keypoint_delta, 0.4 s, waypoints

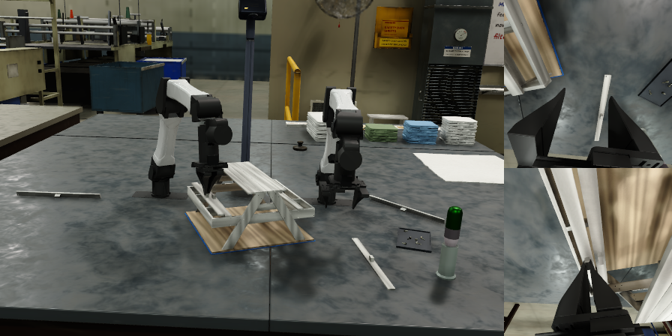R -121 464 1391, 6 98 -17, 94 0 34, 7. L 267 478 1344, 1 100 1, 100 -1 -5, 75. Camera 589, 1 27 96, 100 -3 0

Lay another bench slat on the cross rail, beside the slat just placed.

R501506500506501502494501497
